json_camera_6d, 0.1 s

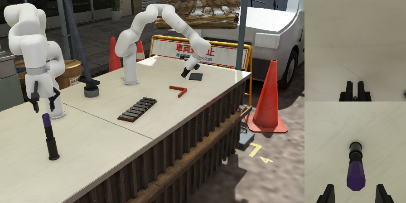R -455 20 1211, 3 91 41, -99 9 -11, 54. L 239 -203 2116, -50 74 44, 56 -11 82, 6. Camera 757, -3 -91 -41
{"right": {"position": [-0.455, 0.020, 1.211], "rotation": [0.141, 0.404, -0.904, -0.989, 0.088, -0.115], "gripper": 0.054}, "left": {"position": [0.239, -0.203, 2.116], "rotation": [-0.659, -0.662, 0.357, 0.558, -0.113, 0.822], "gripper": 0.006}}

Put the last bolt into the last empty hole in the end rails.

{"right": {"position": [-0.455, 0.020, 1.211], "rotation": [0.141, 0.404, -0.904, -0.989, 0.088, -0.115], "gripper": 0.054}, "left": {"position": [0.208, -0.185, 2.076], "rotation": [-0.504, -0.788, 0.354, 0.639, -0.065, 0.766], "gripper": 0.000}}
